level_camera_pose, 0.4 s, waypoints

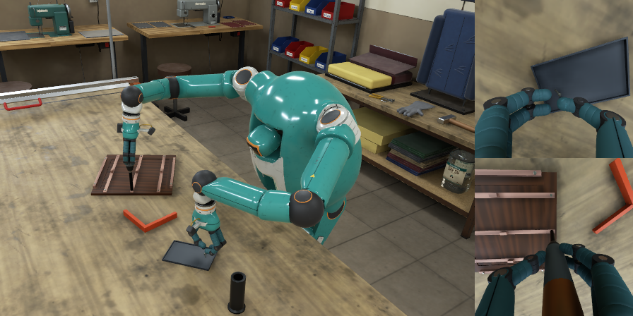R -352 743 1368, -8 99 -6, 12 -5 -99, 19, tips 0 -19 143, 12 16 145, -12 19 145. L -54 859 1024, 4 100 -2, -82 4 56, 7, tips 0 13 129, 12 -11 131, -12 -11 131. Base. Camera 890, 2 47 88, 100 -5 0
R412686592492599494512495401019t500500500i500500500m500500500 L486715506504600498418504556007t500500500i500500500m500500500 B500500500

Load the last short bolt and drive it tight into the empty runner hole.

R412690592493600494512495401004t500527486i500479491m500478491 L487714505500600498494502600007m500501500
